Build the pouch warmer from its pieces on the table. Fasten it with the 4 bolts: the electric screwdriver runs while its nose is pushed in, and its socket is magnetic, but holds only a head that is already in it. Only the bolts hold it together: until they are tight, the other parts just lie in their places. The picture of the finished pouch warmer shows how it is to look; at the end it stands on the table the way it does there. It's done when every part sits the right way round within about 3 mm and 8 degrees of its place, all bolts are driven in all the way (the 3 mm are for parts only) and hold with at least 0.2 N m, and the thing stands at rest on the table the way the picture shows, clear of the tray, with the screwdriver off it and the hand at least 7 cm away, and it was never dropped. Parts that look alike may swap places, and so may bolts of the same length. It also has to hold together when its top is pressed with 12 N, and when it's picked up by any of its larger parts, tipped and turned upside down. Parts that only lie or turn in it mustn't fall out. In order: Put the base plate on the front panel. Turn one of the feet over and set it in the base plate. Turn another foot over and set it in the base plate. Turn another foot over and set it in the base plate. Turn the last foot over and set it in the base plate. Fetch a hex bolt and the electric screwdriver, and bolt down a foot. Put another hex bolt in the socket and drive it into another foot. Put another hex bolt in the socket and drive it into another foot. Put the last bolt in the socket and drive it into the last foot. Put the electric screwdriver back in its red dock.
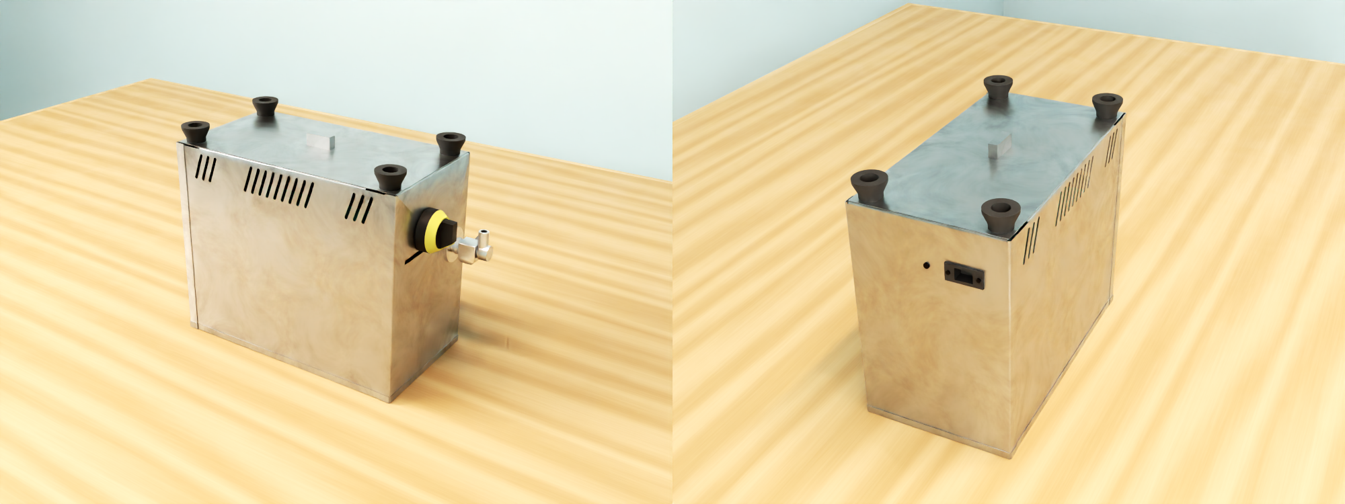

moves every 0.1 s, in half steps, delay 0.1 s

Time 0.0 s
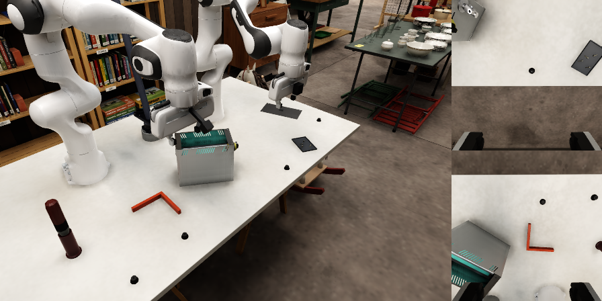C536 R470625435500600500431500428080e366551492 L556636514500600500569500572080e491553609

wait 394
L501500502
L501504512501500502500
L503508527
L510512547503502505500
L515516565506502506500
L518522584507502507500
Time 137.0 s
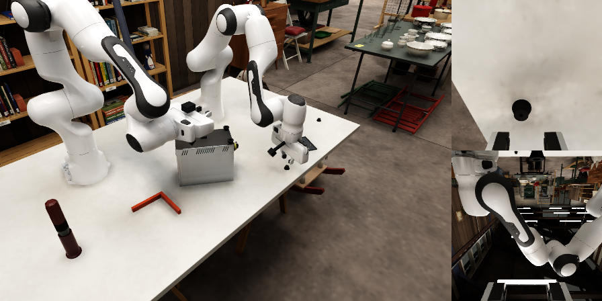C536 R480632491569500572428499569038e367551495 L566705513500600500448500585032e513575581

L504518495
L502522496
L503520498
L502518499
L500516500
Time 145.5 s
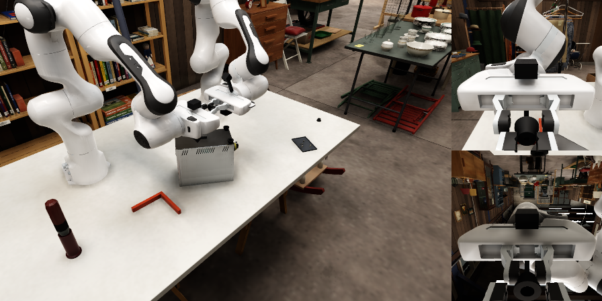C536 R485632496569500572428500569035e369551495 L486632497431500428428501569017e481551613

hold
R500500500500500500497
hold
R500500500500500500497
hold
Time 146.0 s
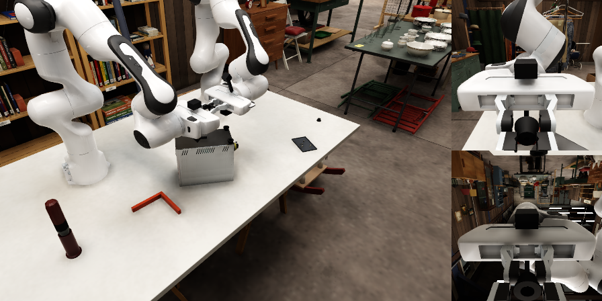C536 R485632496569500572428500569026e369551495 L486632497431500428428501569017e481551613

R500500500500500500497
hold
R500500500500500500497
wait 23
L500500500500500500515
hold
hold
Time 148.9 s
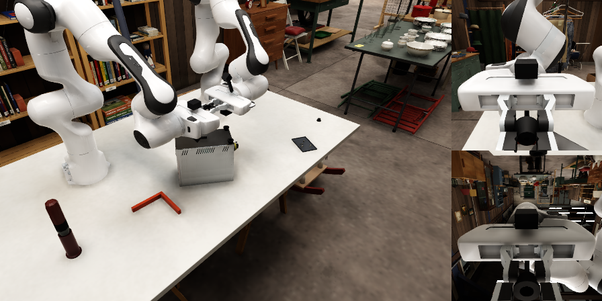C536 R485632496569500572428500569024e369551495 L486632497431500428428500569017e481551613

hold
hold
R496500498 L505498504
R493502493498498501500 L512498511
R485504486492490506500 L523500523
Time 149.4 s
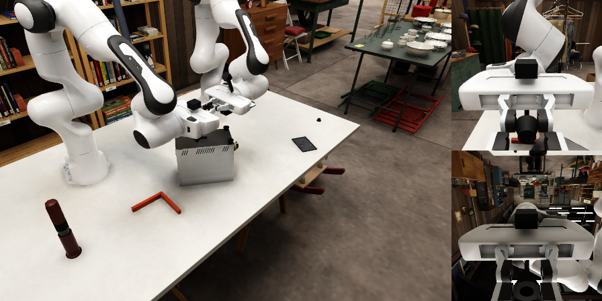C536 R484632495569500573427500569024e369551495 L486632497431500428428500569032e481551613

R479510483486482512500 L531504532502500499500
R475516481478472517500 L545512542507500496500
R472524480469462521500 L555520550509500492500
R470528481460454522500 L565530557514500488500
R470530481454450521500 L569538562516502484500
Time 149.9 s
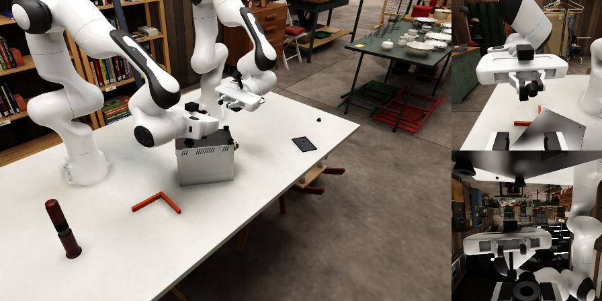C536 R478636491549523584413500550024e369551493 L497635508431506428427500569032e480550616

R472532480450450519500 L575540565518502483500
R474534479450450515500 L575542565519500482500
R475534481449448510500 L575542565519500482500
R475536481448448506500 L575540565519502482500
R478536481447448500500 L574542563519502482500
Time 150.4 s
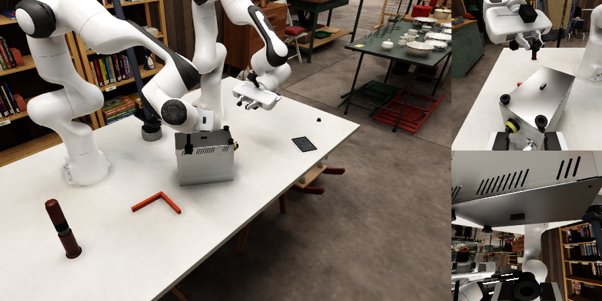C536 R470645486505564577400500506024e373552489 L517646525434528430428500569032e483550618

R478536479448450494500 L573542562519500482500
R478534481447450490500 L571544563521500481500
R478534481449450486500 L573544564520500479500
R483534482451450480500 L574544566518500480500
R486536483451450478500 L575544568519500482500
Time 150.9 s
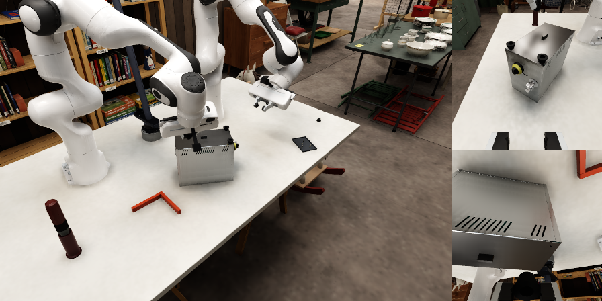C536 R465654480485591538408501461024e372552494 L536657542440550437428500569032e488551619

R488534486457452476500 L575544568519500482500
R491532490464458476500 L575544565521500481500
R493524493473466477500 L574544563521500481500
R496516498479476483500e486498529 L573542562519500482500
R500508500489488491500 L575540561519500482500
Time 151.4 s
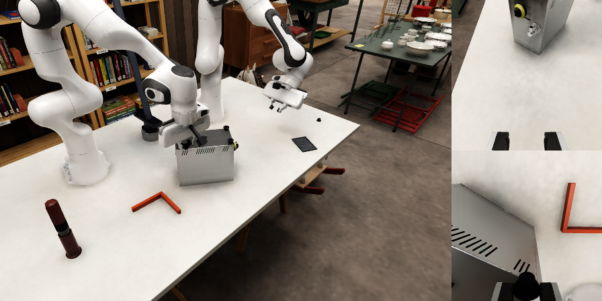C536 R462662477497600504428501430024e365550502 L555668559449568447428500569032e497552620

L577540561521500481500
R499502498499500498500 L579540563520500479500
L581542566518500480500
L580542564519500482500e546518510
L580542564521500481500
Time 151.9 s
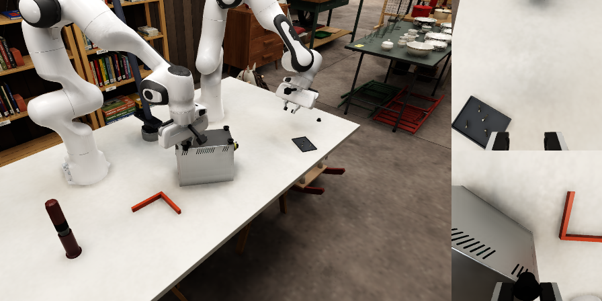C536 R462663477500600500431500428024e364550504 L575678576461583460428500569032e508556620

L580540564520500479500
L578540566518500480500
L576542567518500480500
L576542567520500479500
L577542564520500479500
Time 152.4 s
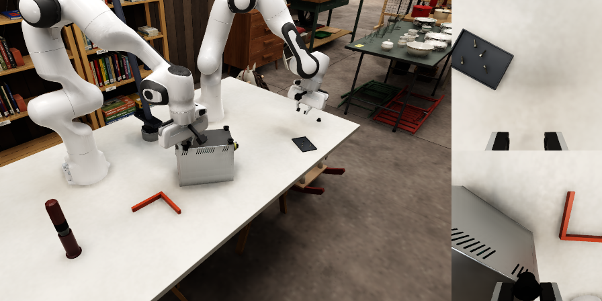C536 R462663477500600500431500428024e364550504 L595689593475594475428500569032e519561622

L577542564519498482500
L577544564519498482500
L576542567520500479500
L570540561518502480500
L565536557517500482500
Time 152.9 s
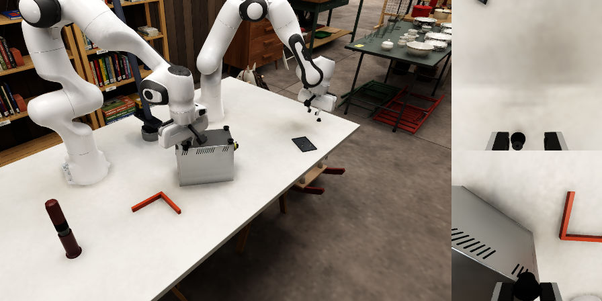C536 R462663477500600500431500428024e364550504 L615700610491599491428499569032e531570622

L554528543513500487500
L539520529509500489500
L522510514
hold
L503500501502500499500
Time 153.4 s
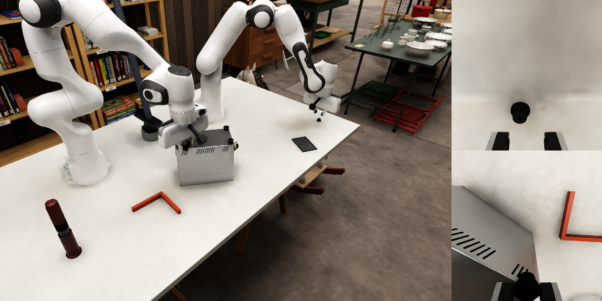C536 R462663477500600500431500428024e364550504 L625705619499600499428500569032e538577621

hold
hold
L500500500
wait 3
L502502499
L503506498
L505512497
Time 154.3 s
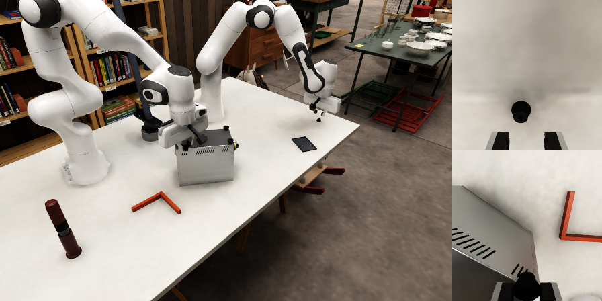C536 R462663477500600500431500428024e364550504 L625705619500600500428500569032e538577621

L507516496
L505518497
L503520498
L503518498
L500516500
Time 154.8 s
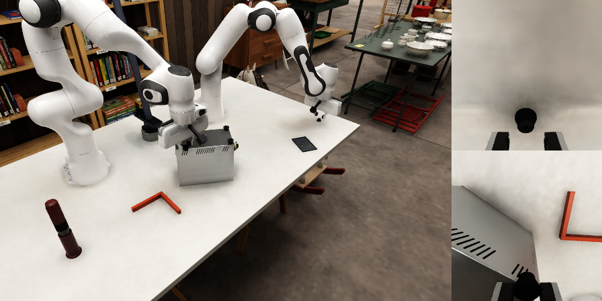C536 R462663477500600500431500428024e364550504 L627709618499600500428500569032e540580620

L500512500
L500508500
hold
L500502500
L500500500500500500497
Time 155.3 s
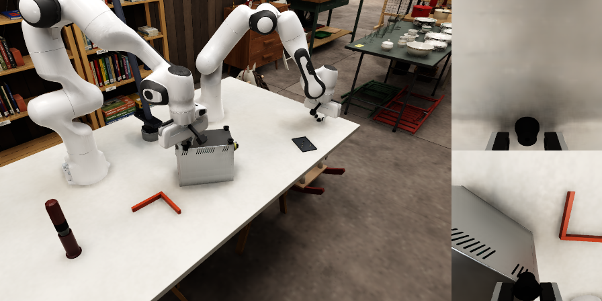C536 R462663477500600500431500428024e364550504 L627712618500600500428500569032e542582620

hold
L500500500
L500500500500500500497
hold
L500500500500500500497
hold
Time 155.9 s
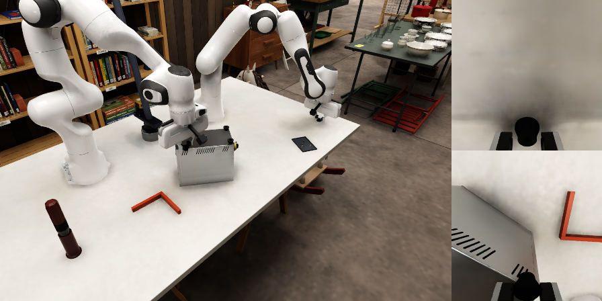C536 R462663477500600500431500428024e365550504 L627712618499600500428500569026e542582620

L500500500500500500497
hold
L500500500500500500497
hold
L500500500500500500497
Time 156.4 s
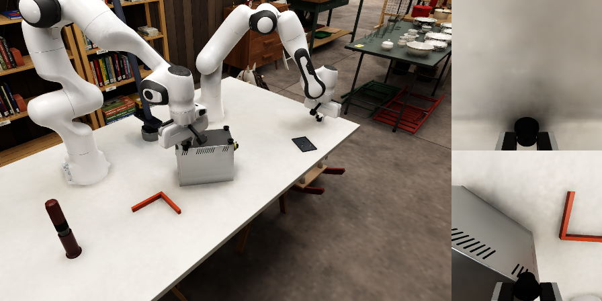C536 R462663477500600500431500428024e365550504 L627712618499600500428500569018e542582620

L500500500
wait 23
R498500504
R490500509
R481502515
R476502521
R475502524
